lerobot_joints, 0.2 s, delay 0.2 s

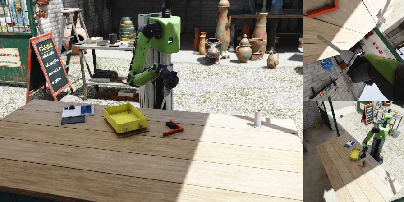R joints 9 27 115 -43 -90, 612 -348 1065, 74 -65 17, 65 63 -42, 0, tips 35 63 103, 19 35 71, 5 34 71, -9 30 66. Torso joints 717. Base. Camera 1937 -1207 1590, -81 46 -37, 50 86 -3
{"j1.pos": 9.4, "j2.pos": 26.6, "j3.pos": 114.8, "j4.pos": -42.8, "j5.pos": -90.1, "grip.pos": 0, "thumb_x.pos": 35.4, "thumb_y.pos": 63.3, "thumb_z.pos": 102.8, "index_x.pos": 19.2, "index_y.pos": 34.9, "index_z.pos": 71.3, "middle_x.pos": 5.3, "middle_y.pos": 34.4, "middle_z.pos": 70.7, "ring_x.pos": -8.7, "ring_y.pos": 30.0, "ring_z.pos": 66.0, "t1.pos": 717.1, "forward.pos": 0.0, "left.pos": 0.0, "turn_left.pos": 0.0}

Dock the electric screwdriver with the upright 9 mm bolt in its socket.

{"j1.pos": 5.0, "j2.pos": 24.6, "j3.pos": 119.1, "j4.pos": -44.2, "j5.pos": -77.2, "grip.pos": 0, "thumb_x.pos": 34.1, "thumb_y.pos": 65.4, "thumb_z.pos": 101.8, "index_x.pos": 21.2, "index_y.pos": 44.9, "index_z.pos": 59.3, "middle_x.pos": 5.8, "middle_y.pos": 43.5, "middle_z.pos": 53.9, "ring_x.pos": -10.2, "ring_y.pos": 43.0, "ring_z.pos": 52.2, "t1.pos": 717.2, "forward.pos": 0.0, "left.pos": 0.0, "turn_left.pos": 0.0}
